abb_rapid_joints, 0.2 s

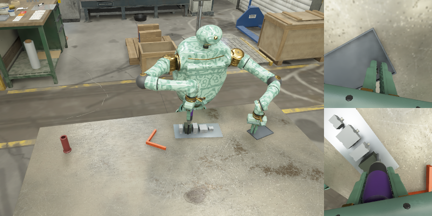R joints 105 48 -89 116 -124 112 -24, 464 -194 159, 0 0 -100, 83 -55 0, 37. L joints 78 45 -77 97 -141 105 173, 524 234 15, 0 0 -100, -43 -90 0, 8. Torso joints 228. Base. Camera 1588 -602 1090, -79 17 -59, 20 98 1
T_ROB_R: MoveAbsJ [105.4,47.6,-88.8,116.3,-123.7,112.0,-24.1], vmax, fine, tool0;
T_ROB_R: g_MoveTo 36.8;
T_ROB_L: MoveAbsJ [77.9,44.5,-77.3,97.2,-141.3,105.1,172.6], vmax, fine, tool0;
T_ROB_L: g_MoveTo 8.0;
Set_torso [227.7];
Set_base [0.0,0.0,0.0];

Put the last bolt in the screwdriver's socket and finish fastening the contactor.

T_ROB_R: MoveAbsJ [105.0,47.9,-88.8,116.5,-123.8,111.5,-23.9], vmax, fine, tool0;
T_ROB_R: g_MoveTo 20.4;
T_ROB_L: MoveAbsJ [77.9,44.5,-77.4,97.0,-141.3,105.2,172.5], vmax, fine, tool0;
T_ROB_L: g_MoveTo 9.0;
Set_base [0.0,0.1,0.0];
